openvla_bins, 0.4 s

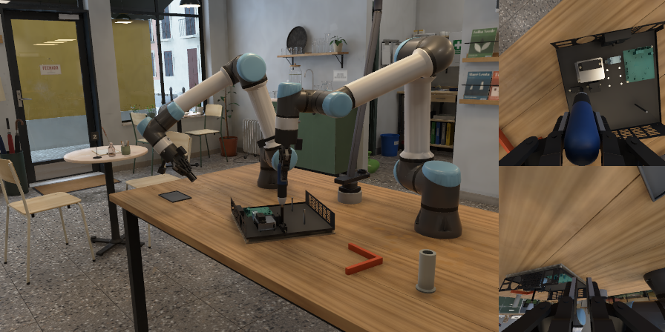R -243 41 1795, 67 74 4, 19 -22 96, 12. L 115 23 1456, -5 97 22, -3 -22 97, 32. Camera 567, -3 -97 -22

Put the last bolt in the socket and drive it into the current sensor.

128 128 128 128 128 128 36 128 129 128 128 128 128 0
